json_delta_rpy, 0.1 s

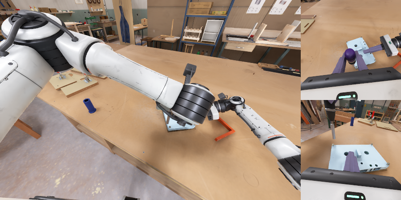R 564 -136 61, 1 91 -42, 100 -1 0, 0. L 479 -41 218, 73 3 -69, 3 -100 0, 34. Base. Camera 152 10 527, 72 10 -68, 13 -99 0

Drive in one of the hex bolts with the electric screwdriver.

{"left": {"position": {"x": -1.2, "y": -3.7, "z": -0.7}, "rotation": {"roll": -0.3, "pitch": 0.2, "yaw": -0.5}, "grip": 0.19}}
